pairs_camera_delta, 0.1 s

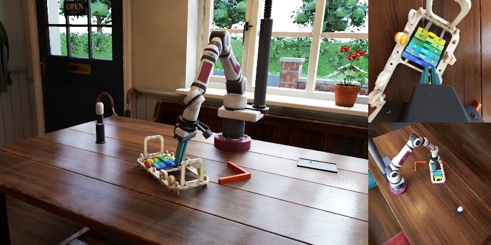R -20 137 1173, -22 87 44, 61 -23 76, 6. Camera 471, 3 -97 -24

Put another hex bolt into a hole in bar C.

position x=+0 y=+4 z=+1 grip=-6
